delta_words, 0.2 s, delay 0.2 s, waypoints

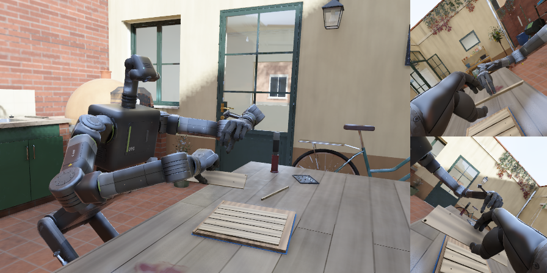R 14 256 967, 32 71 63, 32 -71 63, 34, tips 15 20 124, 24 67 125, 7 70 125, -10 43 56, -22 42 51. L 81 182 1061, -34 82 -45, 33 56 76, 39, tips 15 -20 124, 24 -74 126, 6 -74 126, -10 -40 66, -21 -39 60. Base. Camera 1198, 0 14 99, 100 -3 0

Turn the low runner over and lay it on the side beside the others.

R up 1 away 1 tipaway 0 close 14t502514497i500496499m500493498r500500500l500500500 L right 14 up 4 near 15 tipnear 8 tipright 1 open 1t500501500i500500500m500500499r500501501l500499499 B500500500
